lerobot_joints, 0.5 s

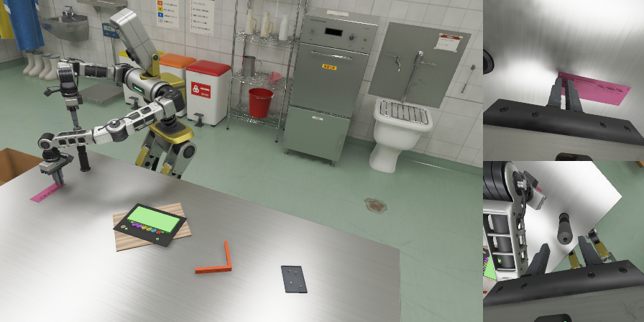R joints 103 10 -83 81 -79 101 -91, 441 8 273, 0 0 -100, -28 -96 0, 56. L joints 73 -1 -76 33 -113 85 149, 579 63 20, -2 4 -100, 91 42 0, 9. Torso joints 360. Base. Camera 902 1476 986, -62 -57 -53, -71 70 9
{"right_j1.pos": 103.1, "right_j2.pos": 10.0, "right_j3.pos": -83.1, "right_j4.pos": 80.7, "right_j5.pos": -78.5, "right_j6.pos": 101.1, "right_j7.pos": -91.4, "right_grip.pos": 51, "left_j1.pos": 72.6, "left_j2.pos": -1.3, "left_j3.pos": -75.8, "left_j4.pos": 33.1, "left_j5.pos": -113.0, "left_j6.pos": 85.3, "left_j7.pos": 148.7, "left_grip.pos": 8, "t1.pos": 360.2, "forward.pos": 0.0, "left.pos": 0.0, "turn_left.pos": 0.0}

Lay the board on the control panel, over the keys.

{"right_j1.pos": 103.1, "right_j2.pos": 10.0, "right_j3.pos": -83.1, "right_j4.pos": 80.7, "right_j5.pos": -78.6, "right_j6.pos": 101.1, "right_j7.pos": -91.4, "right_grip.pos": 51, "left_j1.pos": 73.5, "left_j2.pos": 0.3, "left_j3.pos": -75.5, "left_j4.pos": 36.5, "left_j5.pos": -112.6, "left_j6.pos": 87.2, "left_j7.pos": 150.1, "left_grip.pos": 0, "t1.pos": 360.2, "forward.pos": 0.0, "left.pos": -0.1, "turn_left.pos": 0.0}
